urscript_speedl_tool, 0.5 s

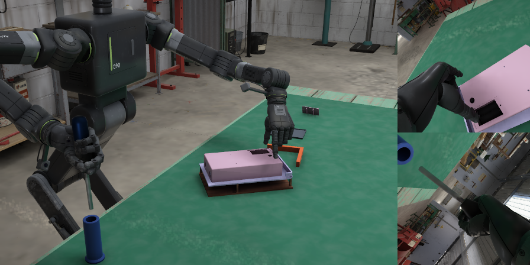R -250 445 931, 27 8 -96, 95 13 27, 0, tips 16 47 122, 23 58 124, 6 53 124, -10 37 76, -22 36 73. L 221 601 1384, -11 99 -2, -15 1 99, 68, tips 15 12 123, 15 -99 126, 6 -44 74, -10 -40 66, -21 -39 59. Base. Camera 719, 0 37 93, 100 1 0

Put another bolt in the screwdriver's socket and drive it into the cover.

speedl(in_tool([-0.052, 0.023, 0.022, 0.00, 0.00, 0.00]), a=5) # right
rq_move(254) # right
set_thumb([0.000, 0.000, 0.000]) # right
set_index([0.000, 0.000, 0.000]) # right
set_middle([0.000, 0.000, 0.000]) # right
set_ring([0.000, 0.000, 0.000]) # right
set_little([0.000, 0.000, 0.000]) # right
speedl(in_tool([-0.057, 0.132, -0.026, -0.01, -0.03, -0.10]), a=5) # left
rq_move(140) # left
set_thumb([0.001, -0.022, 0.001]) # left
set_index([0.002, 0.037, -0.033]) # left
set_middle([0.000, 0.000, 0.000]) # left
set_ring([0.000, 0.000, 0.000]) # left
set_little([0.000, 0.000, 0.000]) # left
set_base([0.000, 0.000, 0.000])
